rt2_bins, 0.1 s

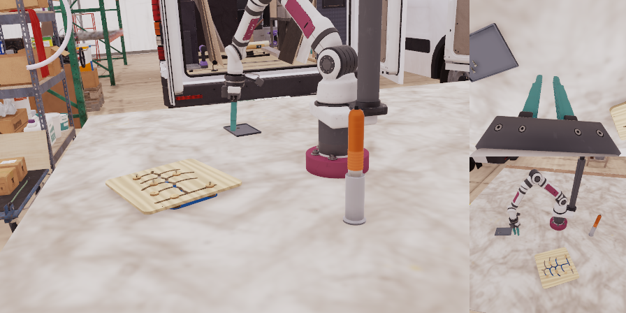R 234 -343 60, 9 0 -100, 21 98 2, 22. Camera 439 1155 443, -13 -94 -31, -99 15 -6

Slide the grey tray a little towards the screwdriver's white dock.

0 120 116 125 128 131 142 182
